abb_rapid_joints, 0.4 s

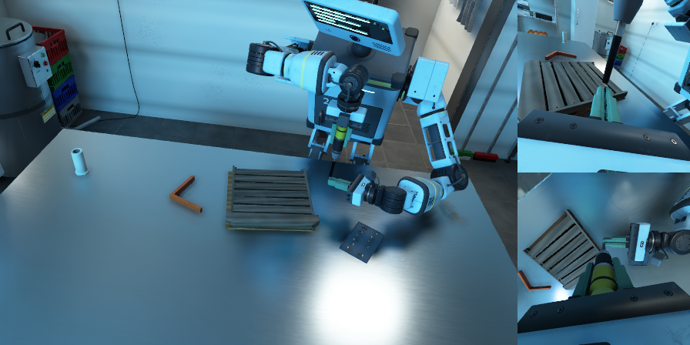R joints 139 8 -89 90 109 -94 82, 453 28 279, 0 0 -100, 0 100 0, 32. L joints 63 34 -43 97 122 -64 105, 452 38 115, -20 -97 -15, -98 20 0, 2. Torso joints 373. Base. Camera 1493 109 937, -74 -24 -63, -36 93 7
T_ROB_R: MoveAbsJ [139.0,8.5,-88.8,90.2,109.2,-93.9,82.3], vmax, fine, tool0;
T_ROB_R: g_MoveTo 32.2;
T_ROB_L: MoveAbsJ [62.6,33.7,-43.3,97.5,121.8,-64.0,105.3], vmax, fine, tool0;
T_ROB_L: g_MoveTo 1.8;
Set_torso [373.2];
Set_base [0.0,0.0,0.0];

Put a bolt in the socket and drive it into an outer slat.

T_ROB_R: MoveAbsJ [138.6,8.6,-89.0,91.1,108.7,-93.3,83.0], vmax, fine, tool0;
T_ROB_R: g_MoveTo 14.6;
T_ROB_L: g_MoveTo 3.2;
Set_base [0.1,-0.2,0.0];
